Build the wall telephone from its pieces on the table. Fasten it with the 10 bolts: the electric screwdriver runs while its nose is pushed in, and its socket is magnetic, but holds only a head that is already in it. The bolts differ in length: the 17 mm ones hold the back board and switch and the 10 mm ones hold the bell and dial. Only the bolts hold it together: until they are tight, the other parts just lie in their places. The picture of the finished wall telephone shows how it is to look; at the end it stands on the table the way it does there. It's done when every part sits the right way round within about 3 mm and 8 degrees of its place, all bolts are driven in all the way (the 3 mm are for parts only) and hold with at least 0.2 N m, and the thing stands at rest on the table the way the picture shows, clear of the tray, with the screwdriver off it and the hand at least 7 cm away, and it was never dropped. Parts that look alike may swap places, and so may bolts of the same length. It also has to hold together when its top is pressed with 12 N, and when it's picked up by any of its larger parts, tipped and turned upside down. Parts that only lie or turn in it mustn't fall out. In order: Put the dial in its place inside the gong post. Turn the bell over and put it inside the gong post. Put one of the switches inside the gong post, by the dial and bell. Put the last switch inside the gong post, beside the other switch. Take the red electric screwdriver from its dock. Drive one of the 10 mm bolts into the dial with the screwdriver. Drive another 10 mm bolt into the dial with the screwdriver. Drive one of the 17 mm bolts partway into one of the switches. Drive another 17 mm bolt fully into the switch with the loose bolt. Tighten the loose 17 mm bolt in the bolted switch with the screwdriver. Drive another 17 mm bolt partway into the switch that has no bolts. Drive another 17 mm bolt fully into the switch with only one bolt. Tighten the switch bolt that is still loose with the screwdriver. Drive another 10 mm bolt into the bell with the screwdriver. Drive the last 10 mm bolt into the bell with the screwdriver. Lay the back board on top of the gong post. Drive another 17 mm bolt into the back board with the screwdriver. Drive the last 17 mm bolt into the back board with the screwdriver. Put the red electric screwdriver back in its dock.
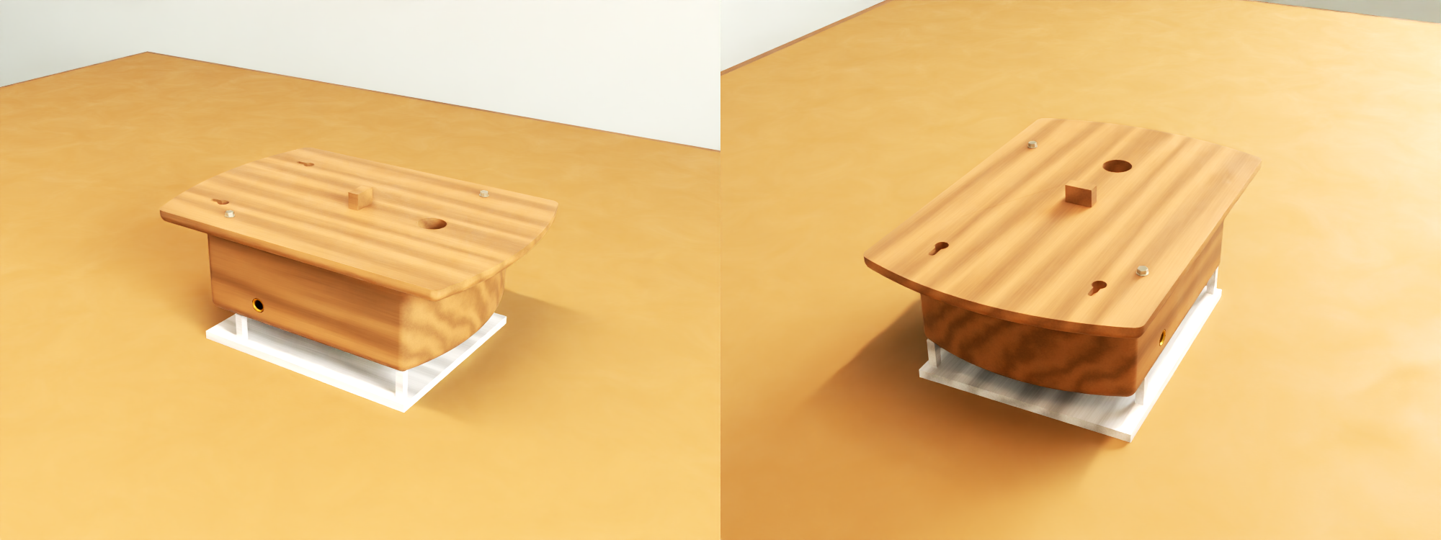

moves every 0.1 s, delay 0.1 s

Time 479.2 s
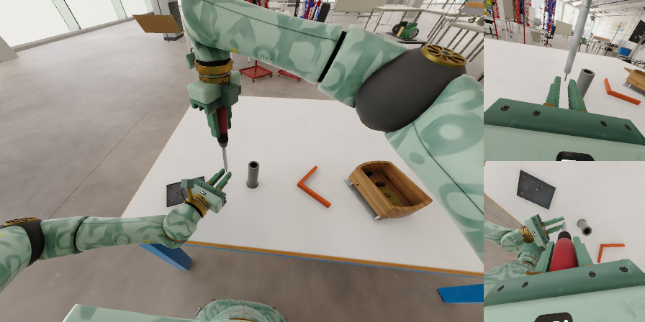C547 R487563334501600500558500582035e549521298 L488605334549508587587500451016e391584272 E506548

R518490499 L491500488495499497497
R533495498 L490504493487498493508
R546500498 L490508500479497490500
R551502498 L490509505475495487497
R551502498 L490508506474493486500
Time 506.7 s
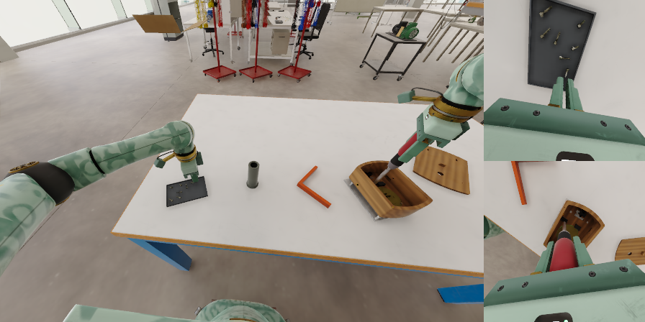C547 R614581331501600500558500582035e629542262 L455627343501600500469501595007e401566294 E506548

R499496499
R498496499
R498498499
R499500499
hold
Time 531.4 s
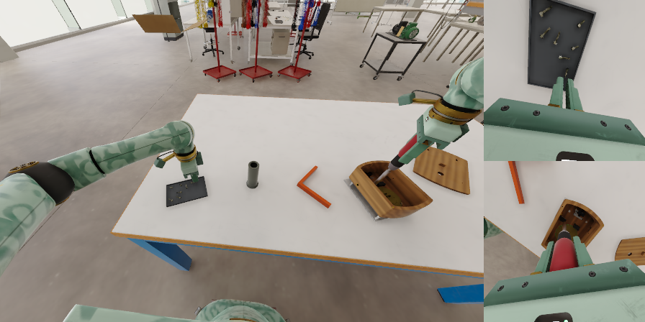C547 R616583331501600500558500582035e629542261 L455627343501600500469501595007e401566294 E506548

R499502500
R500502500
R500503499
R500504499
R500504499
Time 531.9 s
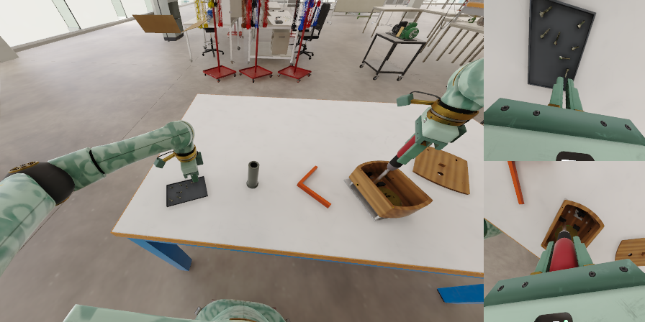C547 R616584332501600500558499582035e629543261 L455627343501600500469501595007e401566294 E506548

R500504500
hold
R500503499
R500504499
hold
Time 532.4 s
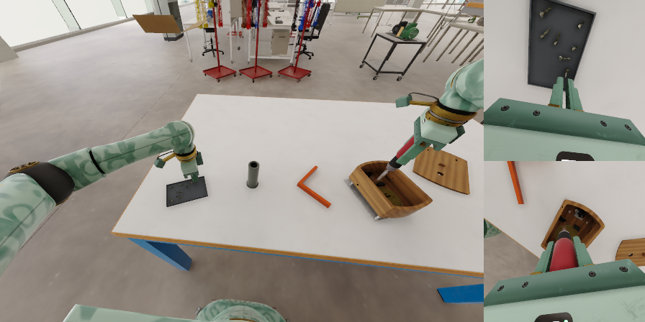C547 R616584332501600500558499582035e629543261 L455627343501600500469501595007e401566294 E506548

hold
hold
hold
hold
hold
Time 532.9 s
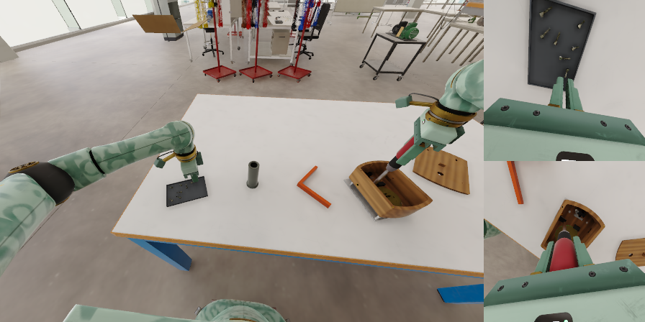C547 R616585332501600500558499582035e629543262 L455627343501600500469501595007e401566294 E506548

hold
hold
hold
hold
hold
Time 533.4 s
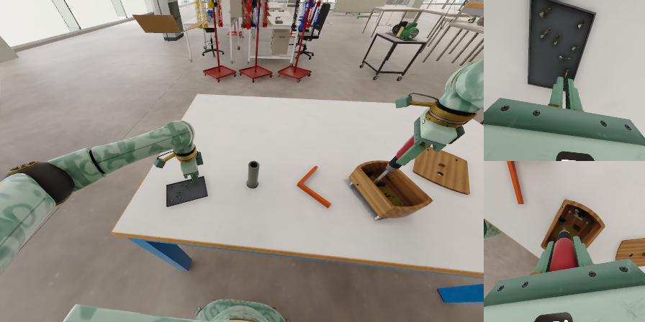C547 R616585332501600500558499582035e629543261 L455627343501600500469501595007e401566294 E506548

hold
hold
hold
hold
hold
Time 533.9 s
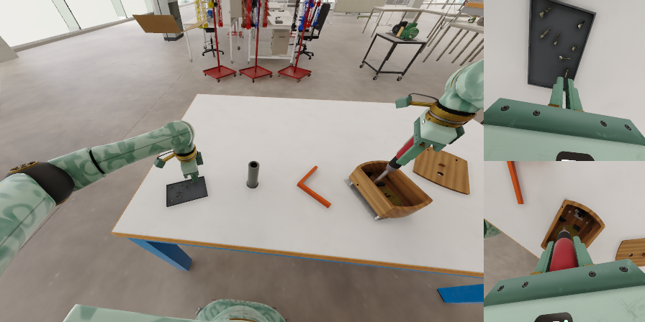C547 R616585332501600500558499582035e629543261 L455627343501600500469501595007e401566294 E506548

hold
hold
hold
hold
hold
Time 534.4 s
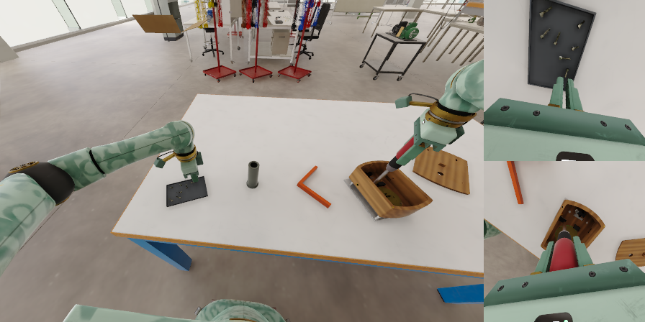C547 R616585332501600500558499582035e629543261 L455627343501600500469501595007e401566294 E506548

hold
hold
hold
hold
hold
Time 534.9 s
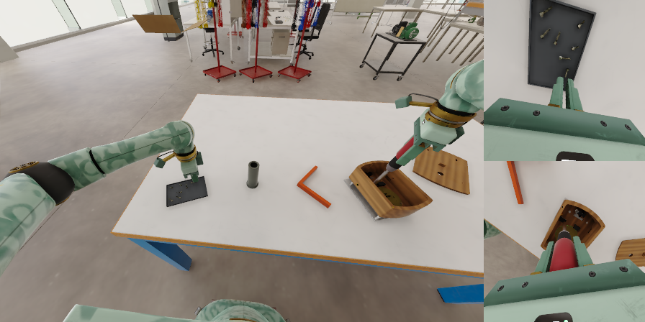C547 R616585332501600500558499582035e629543261 L455627343501600500469501595007e401566294 E506548

hold
hold
hold
hold
hold
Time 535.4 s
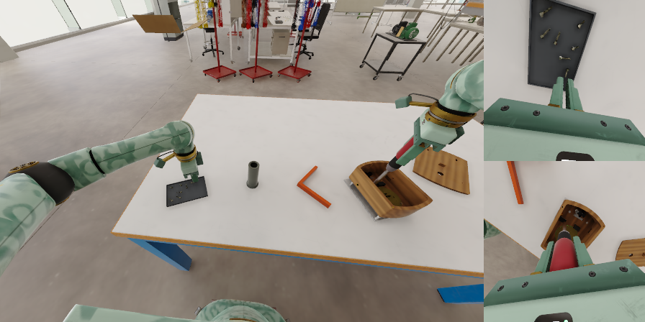C547 R616585332501600500558499582035e629543261 L455627343501600500469501595007e401566294 E506548

hold
hold
hold
hold
hold
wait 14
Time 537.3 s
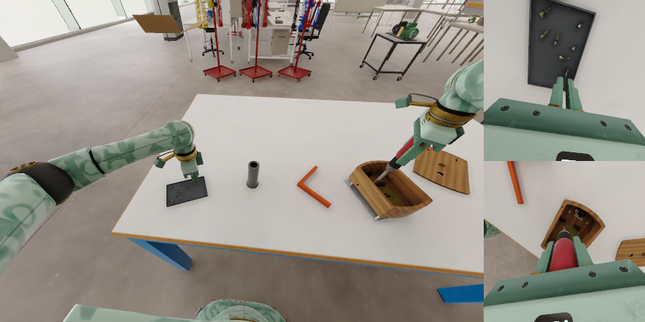C547 R616585332501600500558499582035e629543261 L455627343501600500469501595007e401566294 E506548

hold
hold
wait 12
L499501500
L498503499500501500500
L498504499
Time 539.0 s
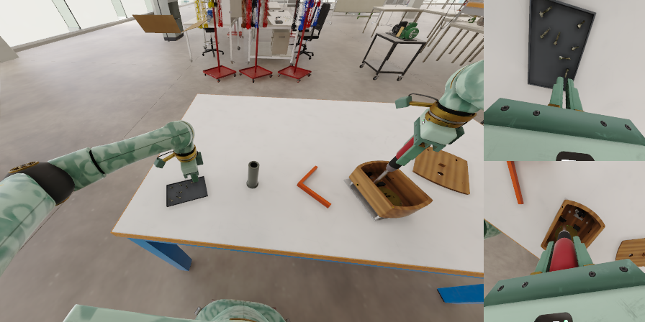C547 R616585332501600500558499582035e629543261 L455627343501600500469501595007e401566294 E506548

L498504500
L498504500
L499504499500501500500
L499504499
L499504500
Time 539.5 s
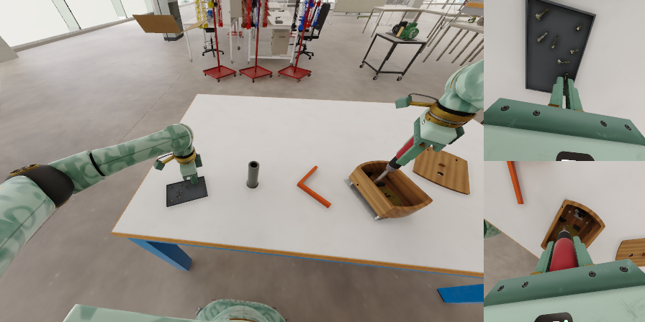C547 R616585332501600500558499582035e629543261 L453630342501600500470501595007e400568293 E506548

L499504500
L500504499
L500504499
L500503500
hold
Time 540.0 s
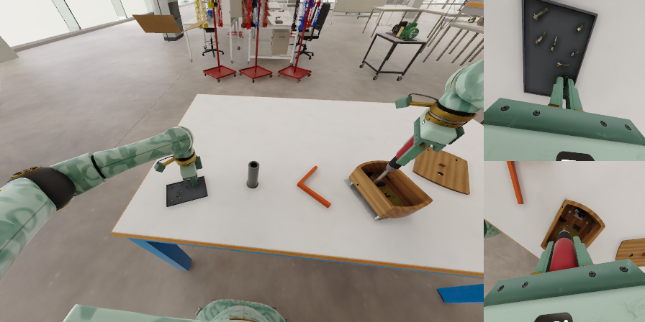C547 R616585332501600500558499582035e629543261 L453632342501600500470501596007e401569293 E506548

L500501500500500500497
hold
hold
hold
hold
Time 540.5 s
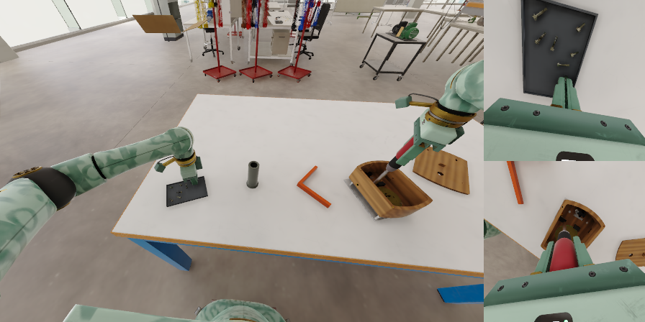C547 R616585332501600500558499582035e629543261 L453632342500600500470501595002e401569293 E506548

hold
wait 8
R499501497502500500500
R499501494504500499500
R498501490507500498500
R497501487510500497500
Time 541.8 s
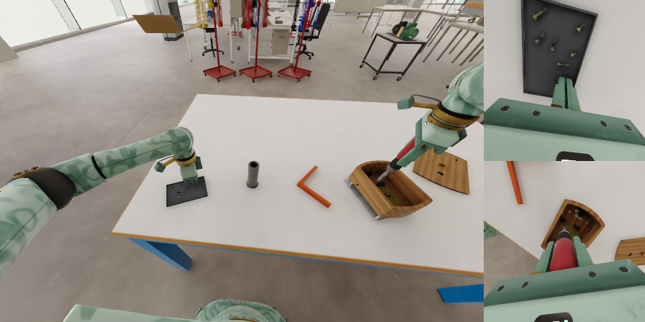C547 R615585330502600505558495582035e630544259 L453632342500600500470501595002e401569293 E506548

R496502484512500497500
R496502484512500497500
R496502485511500497500
R497502487509500498500
R498501490507500498500
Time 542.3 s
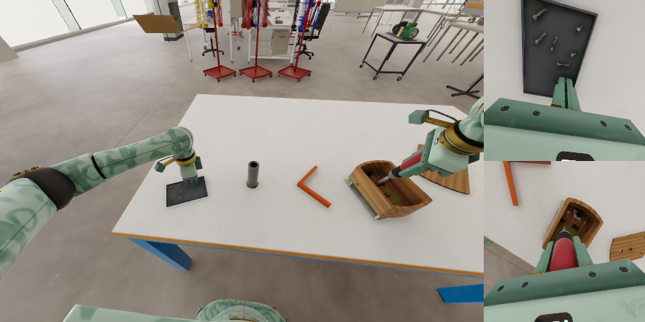C547 R613586322508596527557473578035e636543242 L453632342500600500470501596002e400569293 E506548

R498500492504500499500
R499498495502500500500
R499496498
R500494499
R500493500
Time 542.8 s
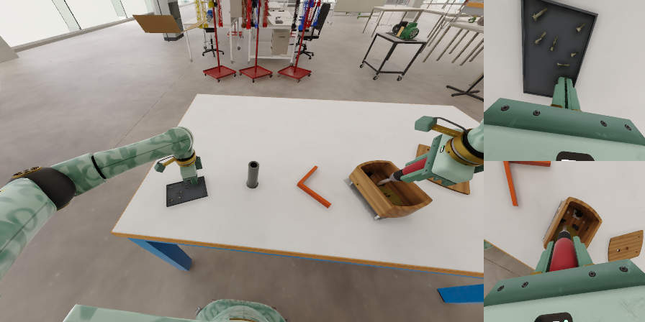C547 R613585319508594533556468576035e638542235 L453632342500600499470501596002e400569293 E506548

hold
hold
hold
hold
hold
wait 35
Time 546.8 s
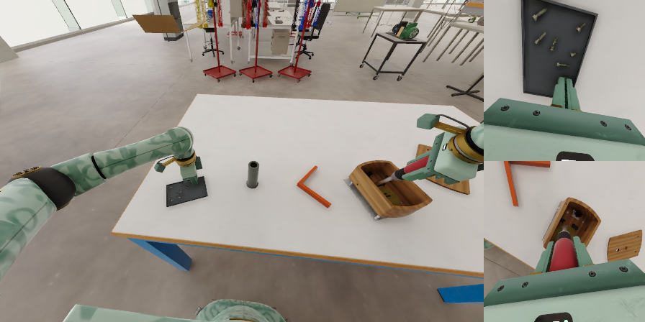C547 R613584319508594533556468576035e638542235 L453632342500600499470501595002e400569293 E506548

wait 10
R500493499 L500497500
R500483499 L501490500
R500473499 L502484499502503499500
R500469499 L503485498504508498500
R493471500 L506488499507513496500
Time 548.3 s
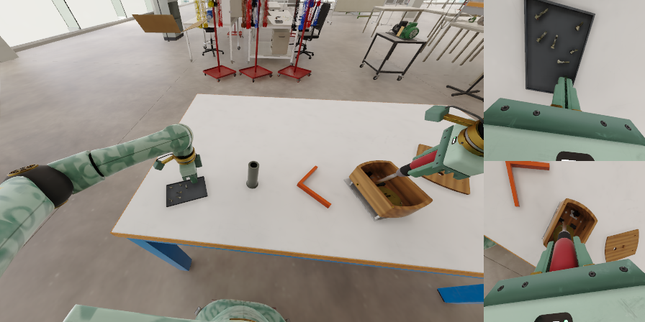C547 R613578319508594533556468576035e638541236 L454629342501600501472500596002e399567293 E506548

R480479503499500500500 L510492499511518495500
R467486505497500500500 L511494498513522496500
R455491506496500500500 L511494498515523496500
R450493506497500501500 L511494498516523497500
R448493506497500501500 L512494498516522498500
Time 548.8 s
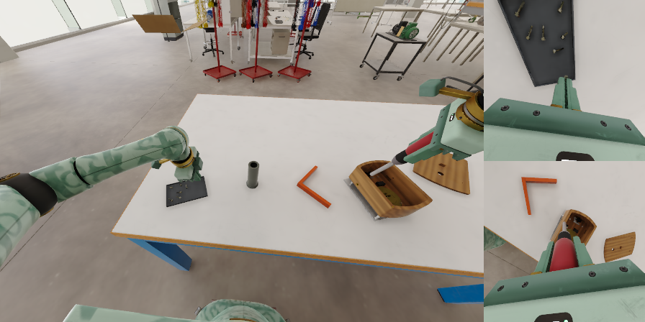C547 R597567321508595529557472577035e633539253 L459624341513597522510477597002e393569286 E505548

R449492505496499501500 L513493498517522499500
R449492506496499501500 L512493497517522501500
R449493506496500502500 L512492497518521502500
R449494506496500502500 L512492497519520502500
R449494506497500501500 L512493497519519503500
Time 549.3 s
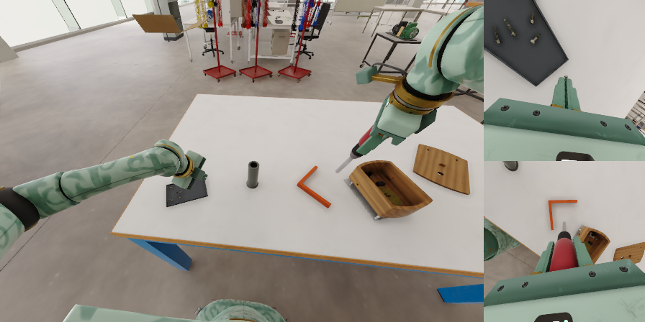C547 R569564324506598521557479579035e619532274 L467620340525586544548449572002e388572280 E506548

R449493506497500501500 L512493497519519504500
R450493506497500502500 L511492497520518505500
R450493505497500502500e462491527 L511492496521517506500
R450493505497500501500 L512492496522516507500
R450493506496500502500 L511492497522515507500
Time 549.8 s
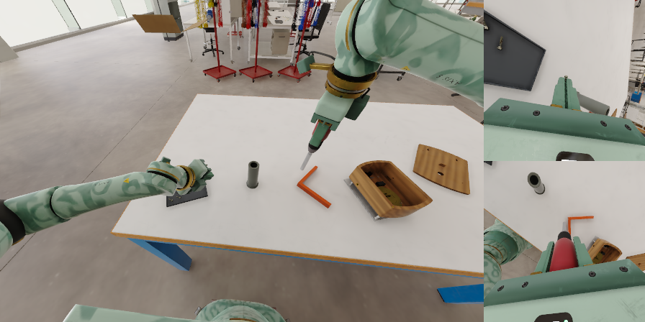C547 R544562327505599515557485580035e603526287 L472616339535571561570437533002e386574276 E506548

R450492506496499502500 L511492497522514508500
R450492506497499502500 L511491497523513509500
R450492506497500501500e453495513 L512491496523512510500
R450493506497500502500 L511491495524511510500
R451493506497500502500 L511491496524510510500
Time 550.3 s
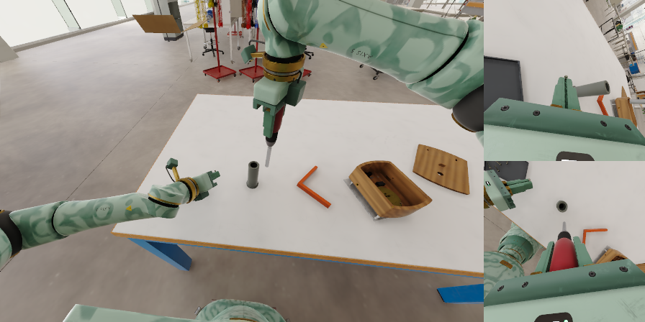C547 R516558331503600507557493581035e578521297 L479612338543548576583447486002e386578273 E506548

R451493506497500502500 L511491496524508511500
R455494505498500502500 L511491496524507512500
R463497504498500501500 L511491496524506512500
R474502504 L510492495523504511500
R487509502500500501500 L508492496519503508500e506506501
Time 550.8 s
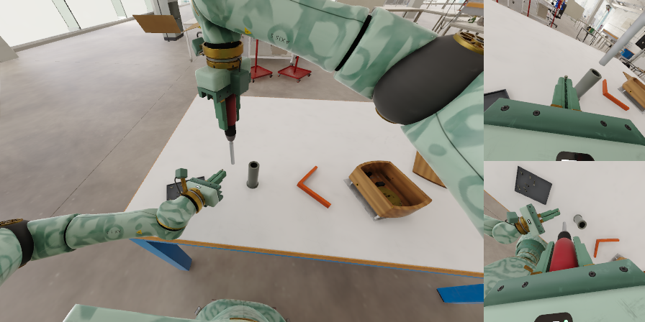C547 R491556334502600500558499582035e551518298 L485608336548521585587480456002e389583271 E506548

R497512501 L506494497513502506500
R501508500 L503496499507501504500
R501503500 L501498499504500502500
hold
hold
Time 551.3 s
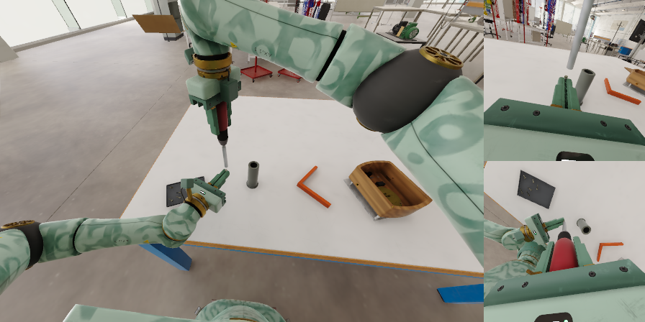C547 R487561334501600500558499582035e548521298 L488605334549508587587500451002e391585271 E505548

hold
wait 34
R499500499
R498503499
R499505499
R500504499
